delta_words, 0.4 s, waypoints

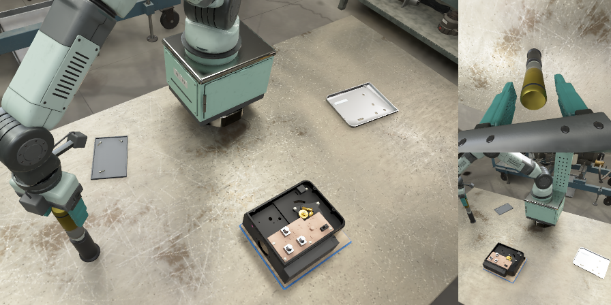R -271 620 305, 0 100 -1, 96 0 -27, 60. Camera 829, 6 80 60, 100 -8 0

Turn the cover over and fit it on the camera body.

R right 34 up 47 near 4 tipaway 1 ccw 1 close 10
